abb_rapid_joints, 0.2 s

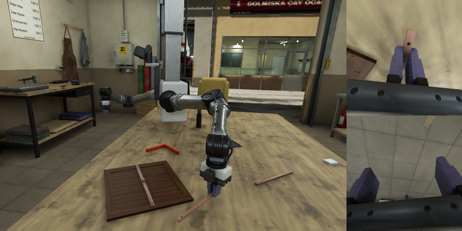R joints 64 38 -53 110 77 -115 62, 491 -197 841, 0 0 -100, 0 100 0, 94. L joints 66 120 -98 60 116 -72 -30, -5 870 803, -1 0 -100, -58 81 1, 9. Torso joints 142. Base. Camera 261 1446 1235, -19 -95 -25, -98 19 2
T_ROB_R: MoveAbsJ [64.0,38.2,-52.7,110.3,76.7,-115.4,62.4], vmax, fine, tool0;
T_ROB_R: g_MoveTo 94.0;
T_ROB_L: MoveAbsJ [65.5,120.2,-97.8,60.0,115.9,-72.0,-29.8], vmax, fine, tool0;
T_ROB_L: g_MoveTo 9.1;
Set_torso [142.2];
Set_base [0.0,0.0,0.0];

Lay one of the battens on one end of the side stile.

T_ROB_L: MoveAbsJ [61.3,125.4,-94.8,74.2,115.1,-68.5,-11.8], vmax, fine, tool0;
T_ROB_L: g_MoveTo 7.9;
Set_base [0.1,0.0,0.0];
